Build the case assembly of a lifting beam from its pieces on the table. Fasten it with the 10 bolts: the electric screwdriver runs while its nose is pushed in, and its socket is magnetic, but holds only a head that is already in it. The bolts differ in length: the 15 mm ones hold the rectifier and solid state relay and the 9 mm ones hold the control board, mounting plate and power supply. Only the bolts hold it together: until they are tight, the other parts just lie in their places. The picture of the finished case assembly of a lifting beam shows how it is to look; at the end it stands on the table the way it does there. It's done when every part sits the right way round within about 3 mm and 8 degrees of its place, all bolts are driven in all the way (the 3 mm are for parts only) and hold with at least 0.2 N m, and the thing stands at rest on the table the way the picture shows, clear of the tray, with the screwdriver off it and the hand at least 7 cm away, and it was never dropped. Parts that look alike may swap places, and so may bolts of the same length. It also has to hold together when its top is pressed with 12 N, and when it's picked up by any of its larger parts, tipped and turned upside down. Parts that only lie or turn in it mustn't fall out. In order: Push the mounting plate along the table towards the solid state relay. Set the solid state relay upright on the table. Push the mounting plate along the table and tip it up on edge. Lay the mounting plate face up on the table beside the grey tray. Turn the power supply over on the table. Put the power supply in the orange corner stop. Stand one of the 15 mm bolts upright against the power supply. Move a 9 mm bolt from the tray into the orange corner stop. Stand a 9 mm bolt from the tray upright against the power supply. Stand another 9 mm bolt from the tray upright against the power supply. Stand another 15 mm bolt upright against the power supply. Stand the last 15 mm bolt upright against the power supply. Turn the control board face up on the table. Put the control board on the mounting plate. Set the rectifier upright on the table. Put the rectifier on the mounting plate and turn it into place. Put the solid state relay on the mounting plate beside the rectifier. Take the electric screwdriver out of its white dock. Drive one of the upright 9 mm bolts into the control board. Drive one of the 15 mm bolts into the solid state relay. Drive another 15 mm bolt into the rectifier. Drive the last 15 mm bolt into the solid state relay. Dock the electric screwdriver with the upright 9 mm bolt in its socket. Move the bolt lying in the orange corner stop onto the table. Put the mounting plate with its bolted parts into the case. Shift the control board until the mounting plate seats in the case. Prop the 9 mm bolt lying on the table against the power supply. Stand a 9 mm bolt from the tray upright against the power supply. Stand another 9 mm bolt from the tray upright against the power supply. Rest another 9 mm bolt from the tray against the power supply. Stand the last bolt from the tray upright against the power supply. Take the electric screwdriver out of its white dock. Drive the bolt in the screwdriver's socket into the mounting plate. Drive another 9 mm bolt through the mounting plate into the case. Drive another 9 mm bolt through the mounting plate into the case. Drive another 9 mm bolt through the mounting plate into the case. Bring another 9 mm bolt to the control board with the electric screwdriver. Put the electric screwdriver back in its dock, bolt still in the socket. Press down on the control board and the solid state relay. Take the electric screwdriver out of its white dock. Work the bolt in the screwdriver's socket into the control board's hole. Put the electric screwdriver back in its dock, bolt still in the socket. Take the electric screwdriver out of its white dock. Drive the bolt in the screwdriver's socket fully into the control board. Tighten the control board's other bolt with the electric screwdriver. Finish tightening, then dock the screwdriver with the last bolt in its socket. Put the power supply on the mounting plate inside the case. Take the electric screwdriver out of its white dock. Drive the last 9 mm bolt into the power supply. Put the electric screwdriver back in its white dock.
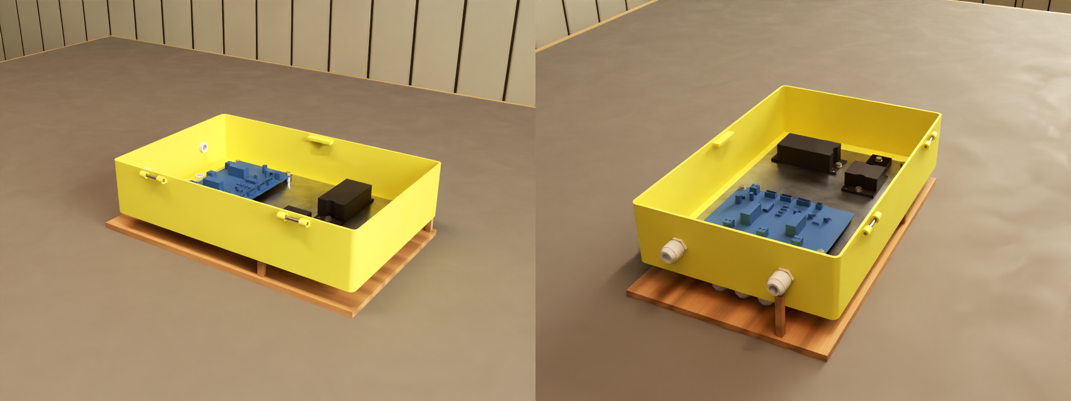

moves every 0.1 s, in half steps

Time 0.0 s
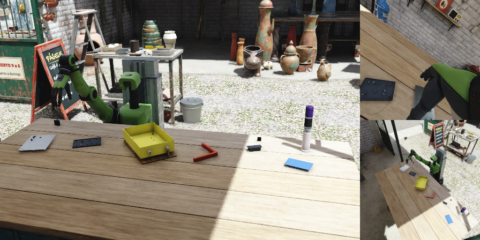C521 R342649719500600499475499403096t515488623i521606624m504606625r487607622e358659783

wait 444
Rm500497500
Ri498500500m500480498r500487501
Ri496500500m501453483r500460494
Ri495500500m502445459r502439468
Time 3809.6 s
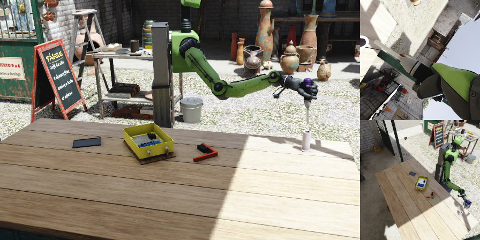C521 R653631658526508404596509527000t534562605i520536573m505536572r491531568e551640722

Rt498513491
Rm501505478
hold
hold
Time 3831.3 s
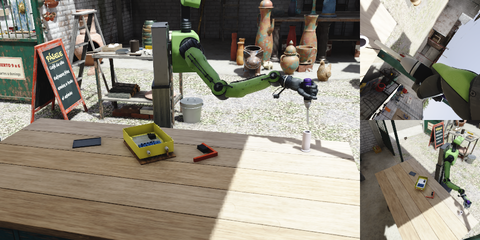C521 R653631658526508404596509527000t535562604i519536573m505535572r491531568e551640722

hold
hold
hold
hold
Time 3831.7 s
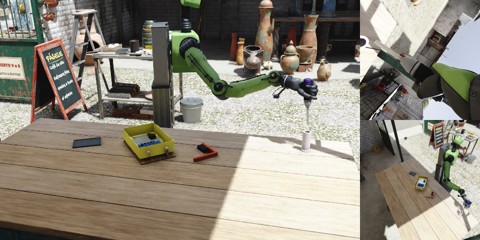C521 R653631658526508404596509527000t535562604i519536573m505535572r491531568e551640722

hold
hold
Ri501506479
hold
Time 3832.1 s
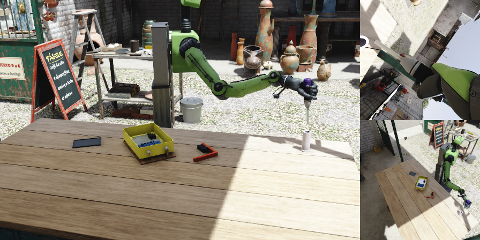C521 R653631658526508404596509527000t535562604i519536573m505535572r491531568e551640722

hold
hold
hold
hold
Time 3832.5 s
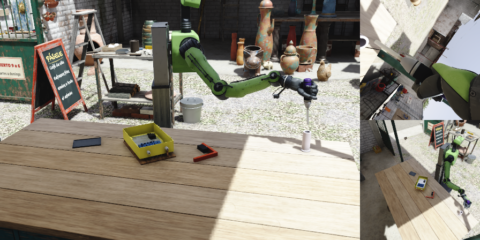C521 R653631658526508404596509527000t535562604i520536573m505535572r491531568e551640722

hold
hold
hold
hold
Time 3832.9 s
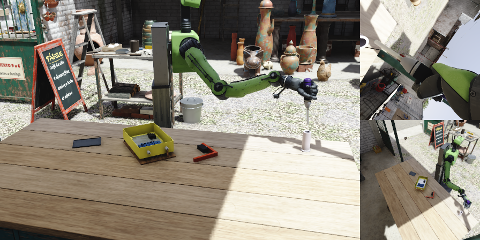C521 R653631658526508404596509527000t535562604i520536573m505535572r491531568e551640722

hold
hold
hold
hold
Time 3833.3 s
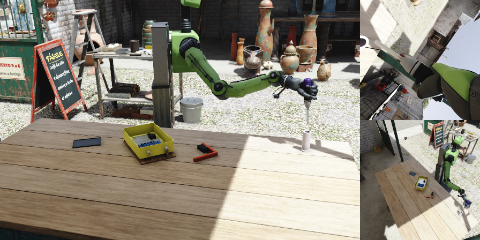C521 R653631658526508404596509527000t535562604i520536573m505535572r491531568e551640722

hold
hold
R500494504
R500484504503502501500
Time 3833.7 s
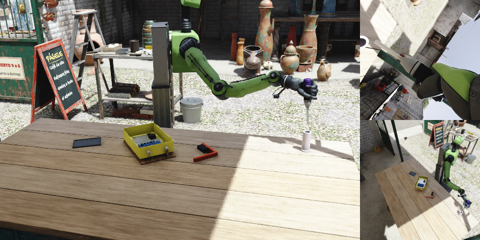C521 R653631658526508404596509527000t535562604i520536573m505535572r491531568e551640722

R498468505503504501500
R499454507502504499500
R501442502503506501500
R501436493504508503500
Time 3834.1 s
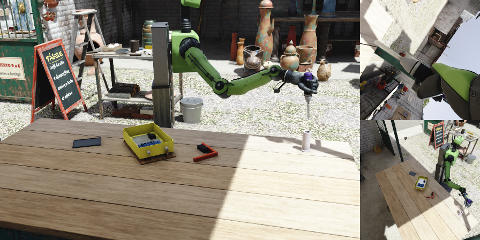C521 R652622658522509403597509523000t535562604i520536573m505535572r491531568e554637722

R503468479504510509500
R505518464507508514500
R505554464509506514500
R505558478506502508500
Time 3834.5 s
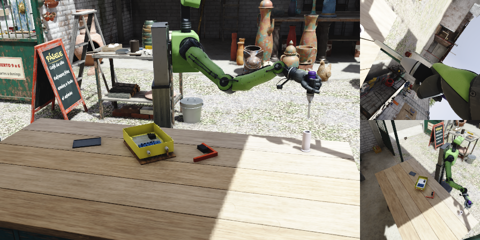C521 R653623651516514402597515518000t535562604i520536573m505535572r491531568e560633724

R503548492503498505500
R503536501
R504526503503498501500
R504522503
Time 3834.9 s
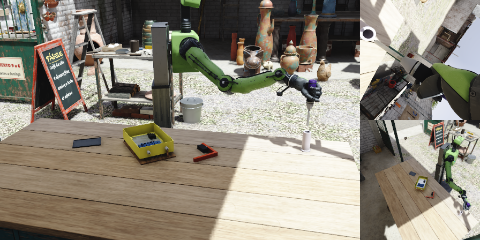C521 R653632650516515402597518519000t535562604i520536573m505535572r491531568e560634724

R504512503
R503504505
hold
hold
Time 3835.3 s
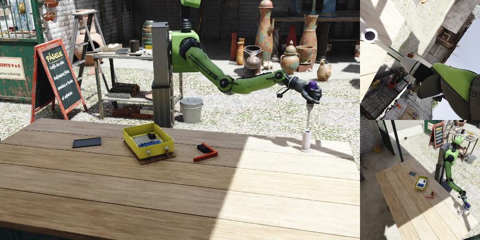C521 R653633650516515403597517519000t535562604i520536573m505535572r491531568e560635724

R502500504
hold
hold
hold
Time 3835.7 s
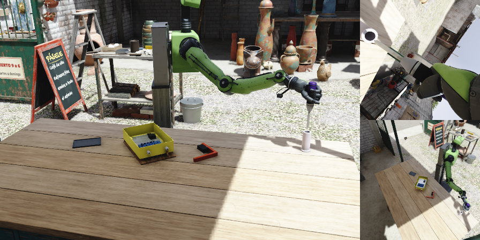C521 R653634650516515403597517519000t535562604i520536573m505535572r491531568e560635725

hold
hold
hold
hold
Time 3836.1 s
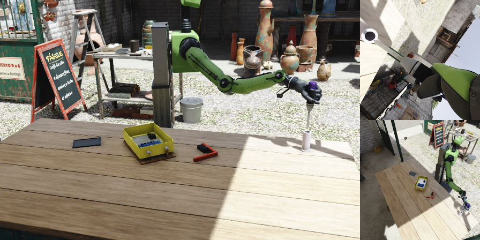C521 R653634650516515403597518519000t535562604i520536573m505535572r491531568e560635725

hold
hold
hold
hold
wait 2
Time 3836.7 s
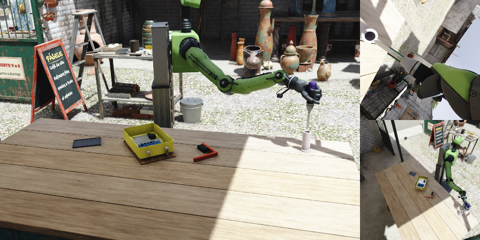C521 R653634650516515403597517519000t535562604i520536573m505535572r491531568e560635725

hold
hold
hold
hold
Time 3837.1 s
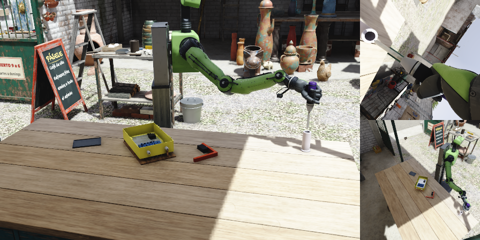C521 R653634650516515403597517519000t535562604i520536573m505535572r491531568e560635725

hold
hold
hold
hold
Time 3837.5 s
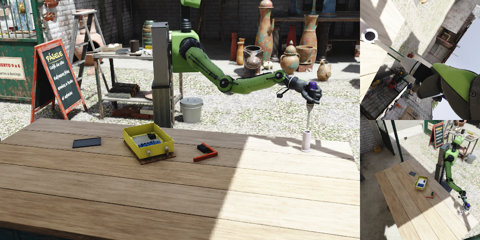C521 R653634650516515403597517519000t535562604i520536573m505535572r491531568e560635725

hold
hold
hold
hold
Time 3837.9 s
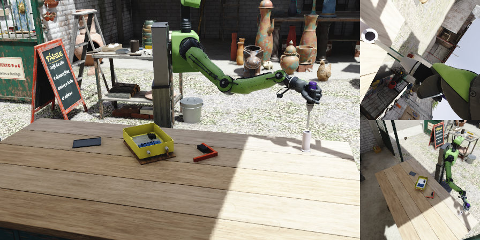C521 R653634650516515403597517519000t535562604i520536573m505535572r491531568e560635725

hold
hold
hold
hold
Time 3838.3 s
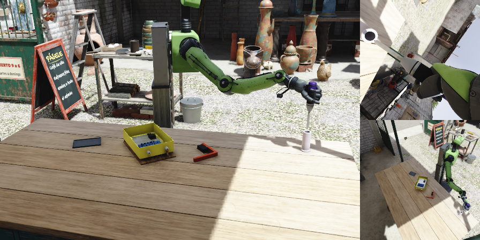C521 R653634650516515403597517519000t535562604i520536573m505535572r491531568e560635725

hold
hold
R504504505502498499500
R510510506
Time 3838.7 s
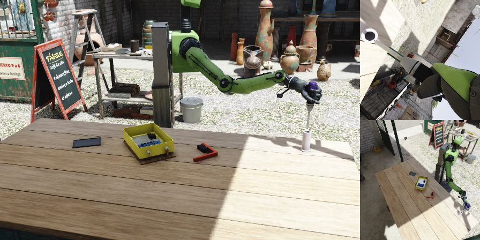C521 R654634650517515403597517519000t535562604i520536573m505535572r491531568e560635725

R510516506
R506520504501498502500
R504534503501496502500
R503548505500494500500
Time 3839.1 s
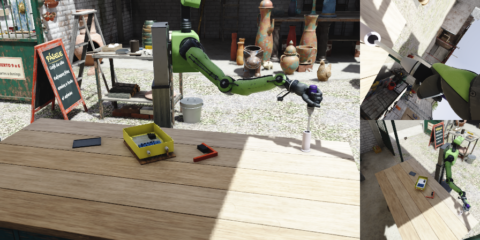C521 R655639650518515403596518521000t535562604i520536573m505535572r491531568e560636725

R503556505502494499500
R504556505503494501500
R504552505
R503550507503494501500
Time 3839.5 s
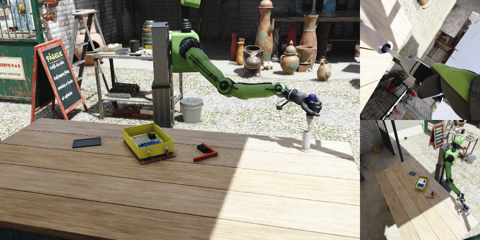C521 R655650650522515404595518524000t535562604i520536573m505535572r491531568e559639727

R503544507
R503538505502496499500
R503528505502496499500
R501524506
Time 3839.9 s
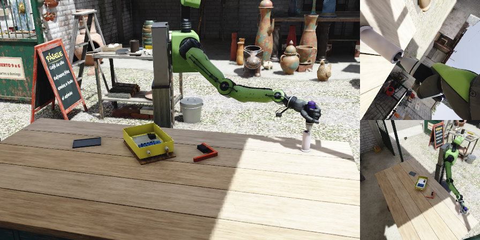C521 R656659650524515404595517527000t535562604i520536573m505535572r491531568e560640728

R503516505
R503512505501498502500
R503508505
R500510504
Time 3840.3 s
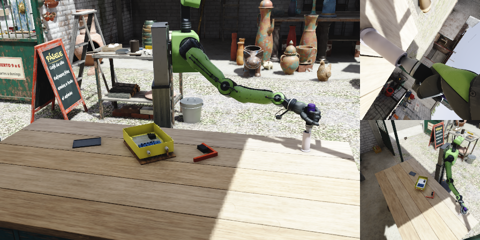C521 R656661650525515404595518528000t535562604i520536573m505535572r491531568e561640729

hold
hold
R499510503
hold
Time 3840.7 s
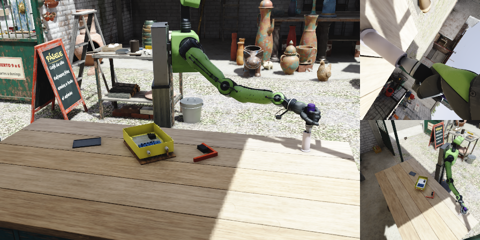C521 R656661650525515404595517528000t535562604i520536573m505535572r491531568e561640729

hold
hold
R500510500500500500500t499503498i501504492m500503494r499505493
Rt499498504i500500503m500502498
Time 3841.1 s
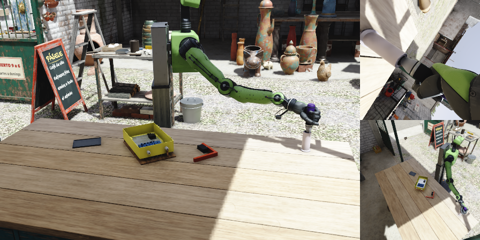C521 R656661651526515404595517528000t535561604i520536574m505535573r491531569e561640729

Rt497484514i501505528m500502512r500502503
Rt490459521i502532549m499527542r499512532
Rt482439514i504565545m499557549r496546551
Rt486454506i501558522m499565535r498569543
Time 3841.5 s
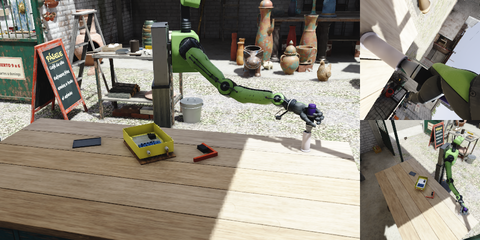C521 R657662651526515405594517528028t526521626i522567625m505560616r489544604e561640729

Rt493472498i499537499m500543510r498563517
R497498499t495484496i498513497m500517500
Rt496490497m500507499r500511498
Ri500503499
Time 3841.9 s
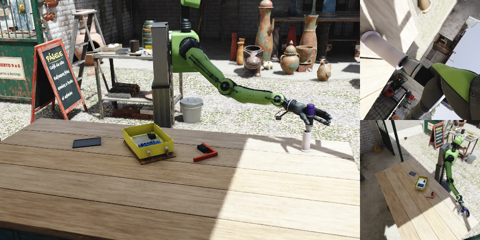C521 R656662651526515405594517528096t516489623i521605624m504604626r487606621e561640729

Rt499499500
hold
R500498504
R498496510500498500500
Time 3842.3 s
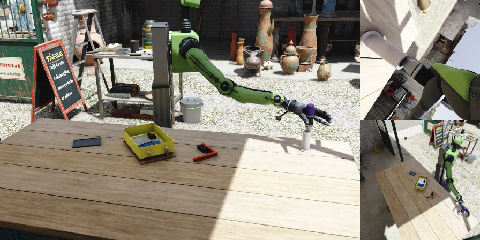C521 R656662651526515405594517528096t515488623i521603625m504606625r487607621e561640729

R497492517
R496490524500498500500
R497486537500496500500
R494484547500494500500
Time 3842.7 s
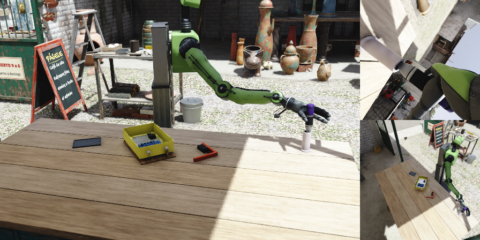C521 R656660656528515405594517530096t515488623i521603625m504606625r487607621e556644728

R489480556500494500500
R483478561500494500500
R483476561500494500500
R483478557500494500500
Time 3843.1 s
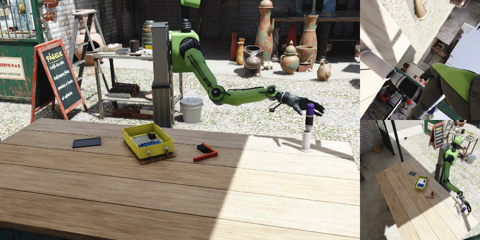C521 R653656668532515406592517534096t515488623i521603625m504606625r487607621e547650726

R485482547500494500500
R485486538
R491492522
hold
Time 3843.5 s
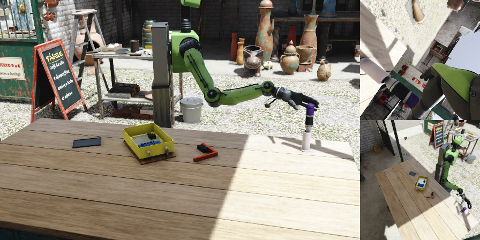C521 R650653676534515407591517537096t515488623i521603625m504606625r487607621e541651725

hold
hold
hold
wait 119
R497504495498496496500
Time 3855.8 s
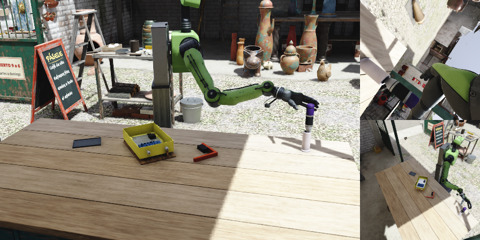C521 R650653676535515407591517537096t515488623i521603625m504606625r487607621e541651725

R497510488498490490500
R491518482496486486500
R488522479497482484500
R495522471498486486500
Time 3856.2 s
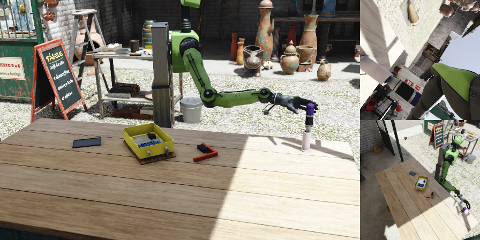C521 R649656673544510411589510545096t515488623i521603625m504606625r487607621e536650722

R509522458499496489500
R523518445499506494500
R532518436499514498500
R529514440500514500500
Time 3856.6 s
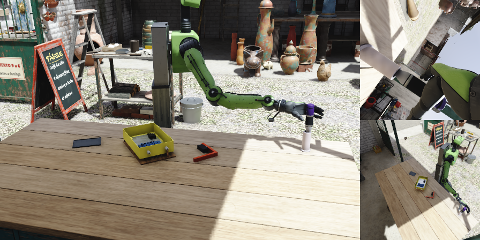C521 R653661660541508409591506542096t515488623i521603625m504606625r487607621e543649724

R523510450501512502500
R513506463501510502500
R510504473500508500500
R507504481
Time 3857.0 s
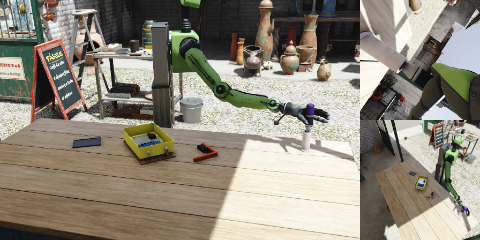C521 R656662653536508407593506536096t515488623i521603625m504606625r487607621e554645728

R505502487500504500500
R502500490
R501500493
hold
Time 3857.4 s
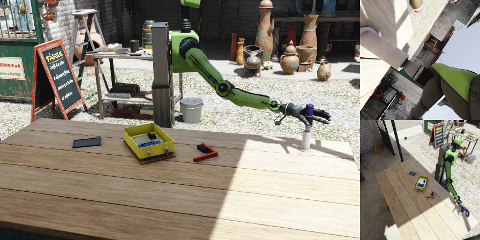C521 R656662651534508406594506535096t515488623i521603625m504606625r487607621e558642728

hold
hold
hold
hold
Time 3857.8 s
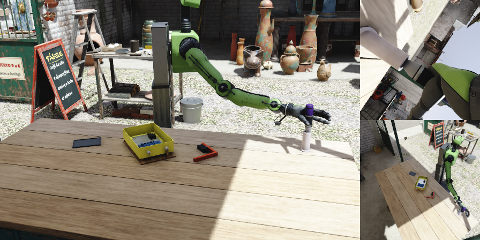C521 R656662651534508406594506535096t515488623i521603625m504606625r487607621e558642728

Ri500502499
Rt503508502i500483502m500492500r500498501
Rt510528504i500450490m500463493r500480501
Rt515559493i500438461m501437465r502439481
Rt515563481i500462440m501447444r503434450
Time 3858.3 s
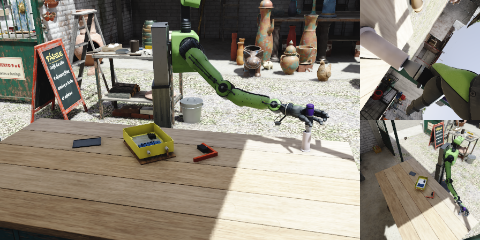C521 R656662651534508406594506535027t525516628i521551613m504566616r489578621e558642728

Rt509546477i500490451m501474453r501459442
Rt502520485m500497475r501490458
R502500499t501510492i500504486m500501486
Rt501509492i500506487m500501486r500503485
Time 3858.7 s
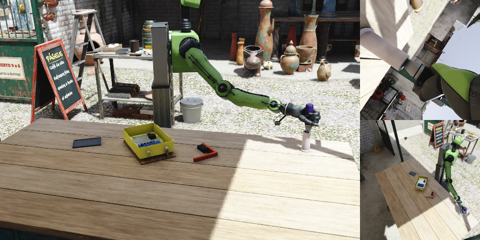C521 R656662651534508406594506535000t534558607i520538576m505539576r490535573e557643728

Ri500505484m500502485r500504484
Rt501508492i500506484m500503484r500505483
R505496496t500508493i501507483m500504484r500506483
R504490494499502498500t500508494i501509484m500506485r500507482
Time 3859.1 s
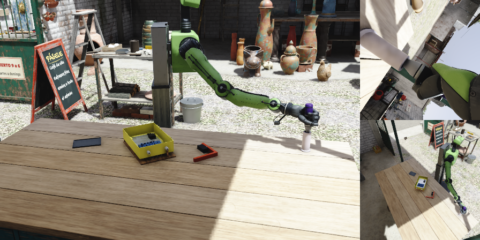C521 R656662652534508406594507535000t534562602i520538575m505537574r490534571e557643728

R504478494i501509482m501506484r500508481
R504462494499504498500t500508495i501509483m501507484r500509481
R500440496500506500500i501508481m500508483r500509480
R497424495500508500500i501509482m500508482r500509481
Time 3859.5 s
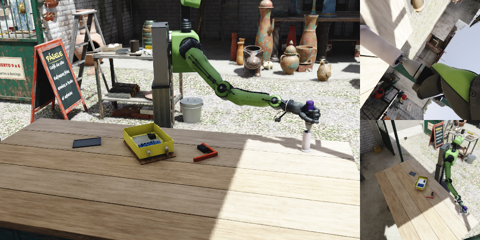C521 R656657651532509406594509533000t535563601i520537575m506538574r491533570e556643727

R497414495500508500500t499509495r500509480
R498412496499508498500i501509482m500507482
R496416497501508497500i501509481m500507481r499509479
R496422497501508497500t498510495r499509480
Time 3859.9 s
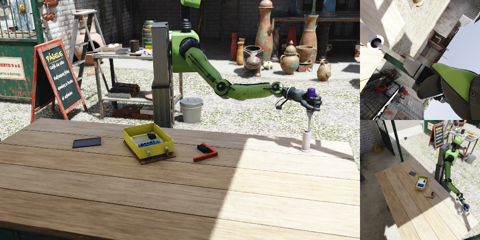C521 R655641651527509404596509527000t535563602i520537574m505537573r491533570e555640724

R497438504m500507480
R493458514t498511494i501509480r500509480
R488476530
R485484543500498500500t498512493i501508480m501507480r500509479
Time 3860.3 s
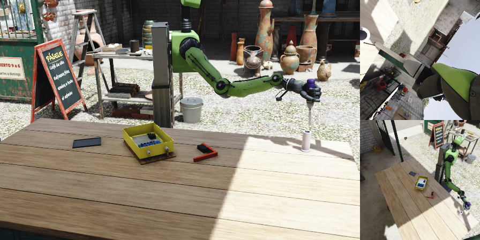C521 R654632653525508403596508525000t535563604i520537574m505536573r491532569e554639723

R488492536t498513492m501507479
R496496520
R501500506502500499500t498514491i501508479r500510478
Rt498514490m501508479
